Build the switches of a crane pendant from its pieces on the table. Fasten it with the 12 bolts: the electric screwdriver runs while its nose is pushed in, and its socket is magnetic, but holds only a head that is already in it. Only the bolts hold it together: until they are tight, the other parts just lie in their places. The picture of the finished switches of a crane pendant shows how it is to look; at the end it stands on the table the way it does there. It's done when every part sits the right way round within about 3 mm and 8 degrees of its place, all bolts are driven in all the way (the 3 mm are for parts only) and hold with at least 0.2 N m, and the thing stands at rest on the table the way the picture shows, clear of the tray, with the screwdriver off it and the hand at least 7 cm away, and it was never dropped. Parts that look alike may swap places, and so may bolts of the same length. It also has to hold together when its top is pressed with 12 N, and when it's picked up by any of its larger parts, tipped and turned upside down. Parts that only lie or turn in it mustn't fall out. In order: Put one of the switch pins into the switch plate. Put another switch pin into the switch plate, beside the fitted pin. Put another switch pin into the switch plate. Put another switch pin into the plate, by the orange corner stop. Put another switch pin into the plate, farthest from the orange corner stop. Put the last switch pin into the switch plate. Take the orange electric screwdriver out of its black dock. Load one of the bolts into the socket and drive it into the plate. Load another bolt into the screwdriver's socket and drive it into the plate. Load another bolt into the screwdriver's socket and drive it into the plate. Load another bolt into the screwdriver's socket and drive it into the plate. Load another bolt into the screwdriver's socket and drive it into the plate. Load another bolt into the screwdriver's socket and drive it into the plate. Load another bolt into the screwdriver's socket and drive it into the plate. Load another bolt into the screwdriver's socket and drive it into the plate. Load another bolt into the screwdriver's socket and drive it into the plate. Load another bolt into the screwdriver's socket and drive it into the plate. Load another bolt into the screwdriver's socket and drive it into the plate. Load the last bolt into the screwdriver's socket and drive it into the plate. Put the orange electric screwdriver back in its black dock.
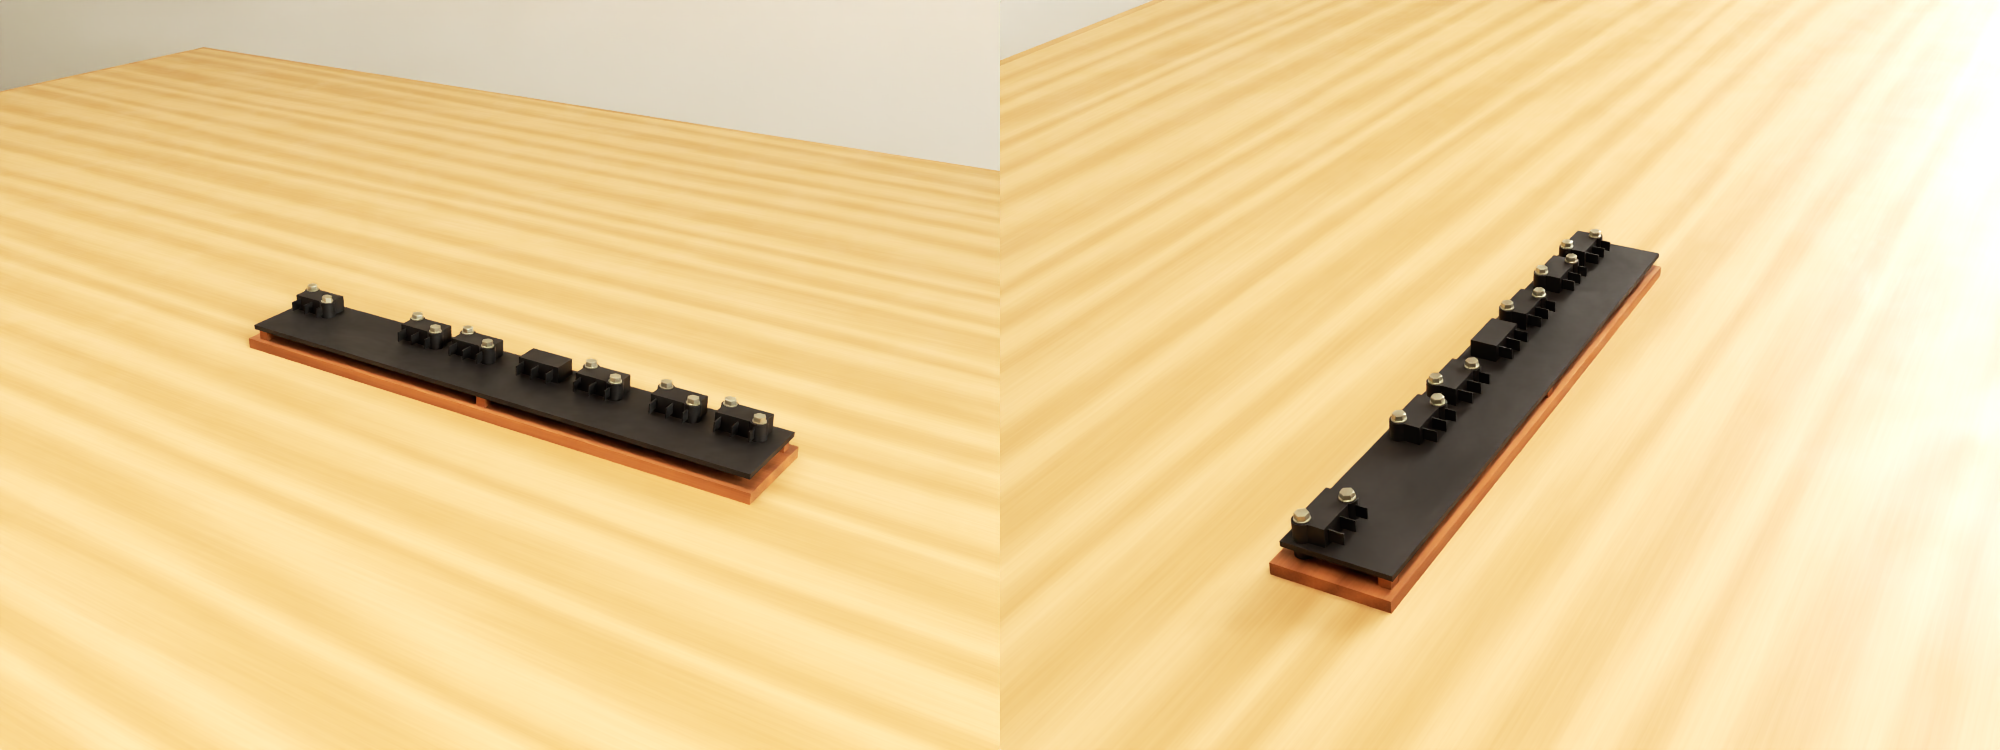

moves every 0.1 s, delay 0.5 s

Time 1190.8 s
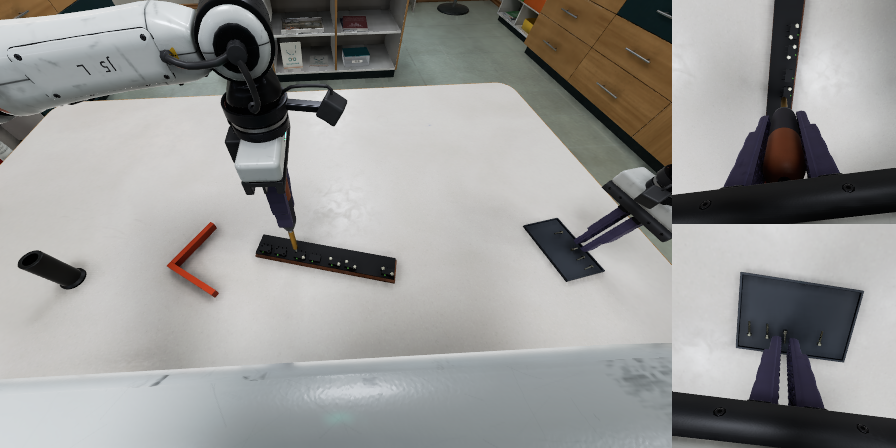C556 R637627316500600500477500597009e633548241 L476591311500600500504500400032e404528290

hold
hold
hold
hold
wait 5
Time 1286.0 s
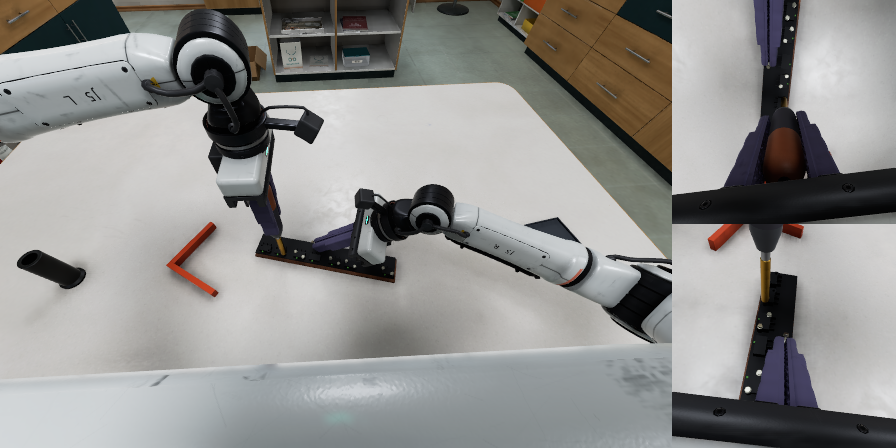C556 R490624319430570515521500598002e603580274 L472594314499600500505500400032e401532291

R503489499499499501500 L496485502500472500500
R499486500500498504500 L495485503500459500500
R491488499500495510500 L494486504500451500500
R482490498500490517500 L494486505500448500500e497487496
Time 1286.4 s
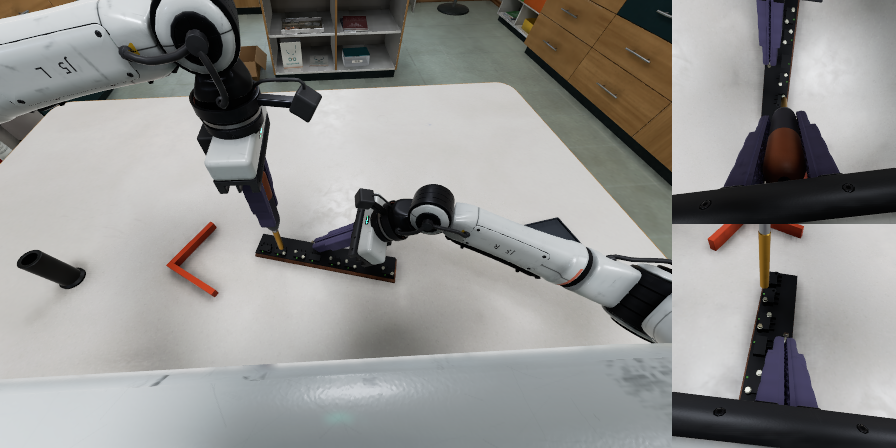C556 R490624319430570515521500598002e604580274 L472586314500600500507500400032e401529290

R477491499500488522500 L494487505500450500500
R475490499500488524500 L494488504500454500500
R475490499501489525500 L496491503500464500500
R476490499502490525500 L498495502500478501500
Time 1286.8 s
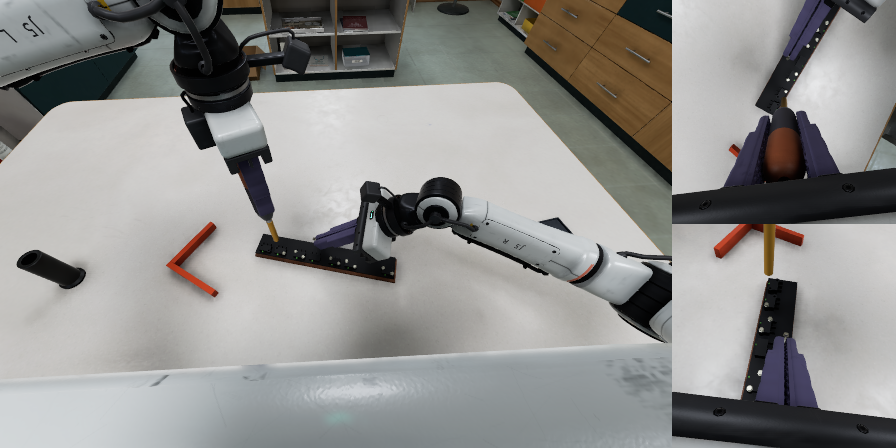C556 R491620319429569514519501598002e605579274 L470580315500600500546500411032e401525290

R479490499502491522500 L499497501500490501500
R482492499501494516500 L500498500500497500500
R484494498501497509500 L500499500
R485496498
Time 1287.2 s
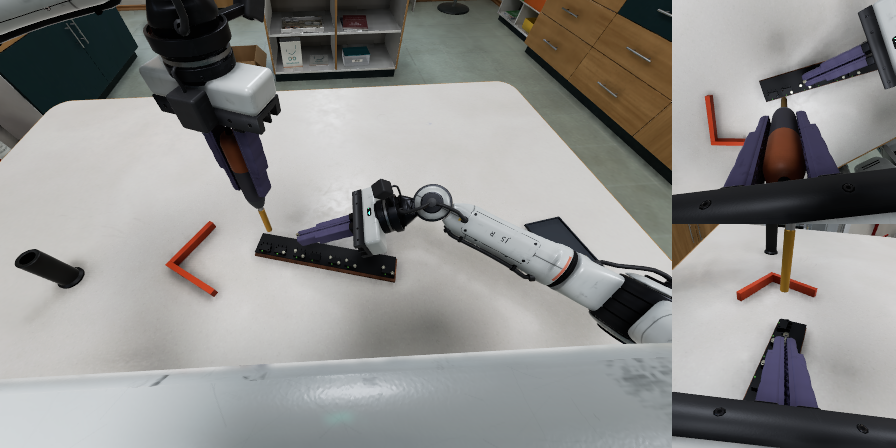C556 R480614318408540498499505600002e601584272 L467573316501600500596499473032e399519288

R488497498
R492498498500500500500
R496499499 L500499500500499500500
hold
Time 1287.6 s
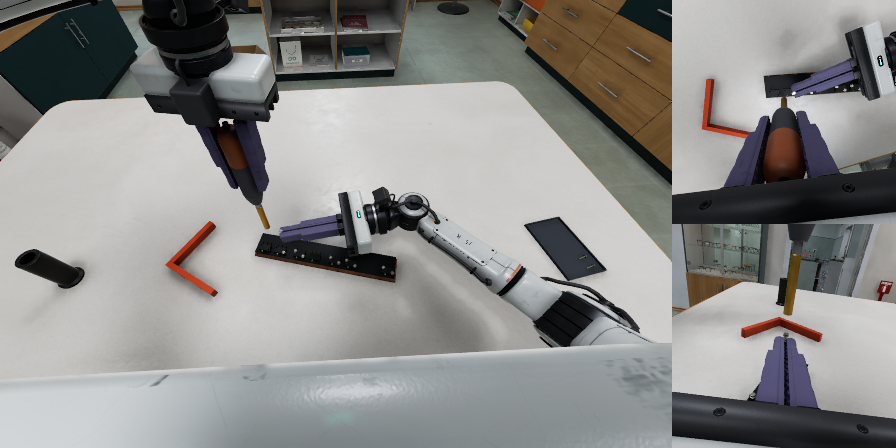C556 R472611318402513488488501599002e587594269 L467572317500600500599500487032e400518288

hold
hold
hold
hold
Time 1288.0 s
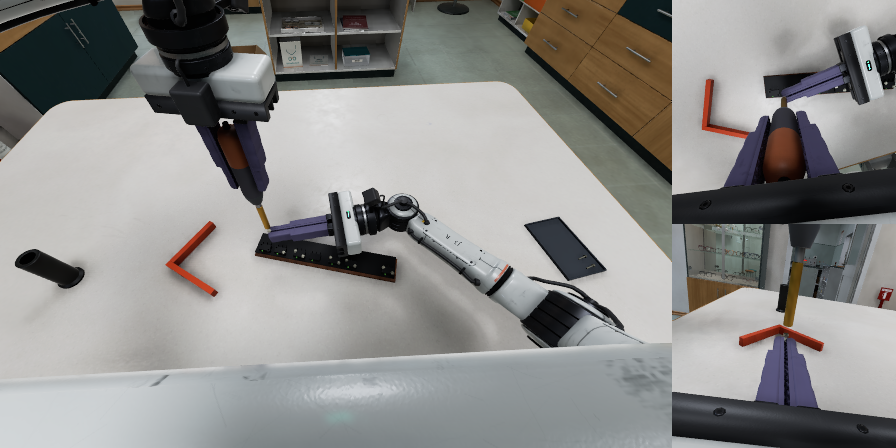C556 R467609317401510487487500599002e583595270 L467572317500600500599500487032e400518288

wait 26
L500500499
L500502499
L500503500
L499504500
L500504500
L500503500
L500502500
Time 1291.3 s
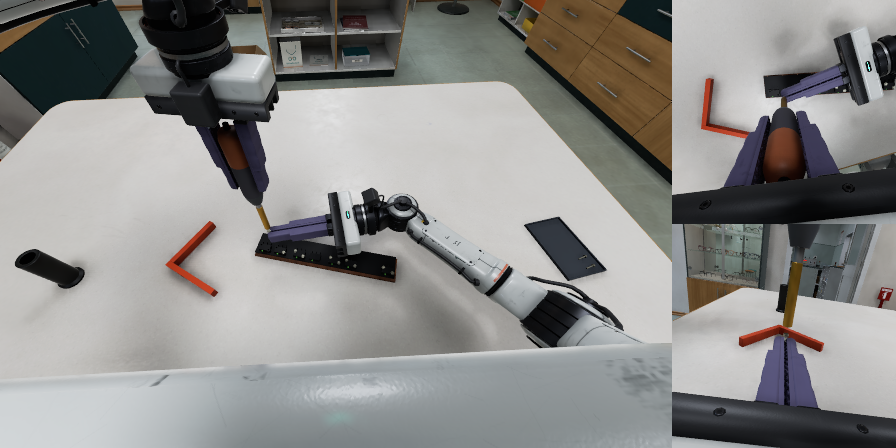C556 R467609317401510487487500599002e583595270 L467573317500600500599500488032e399518288

L500500500500501500500
L500499500500509500500
L500499500500519500500
L501499500500532500500
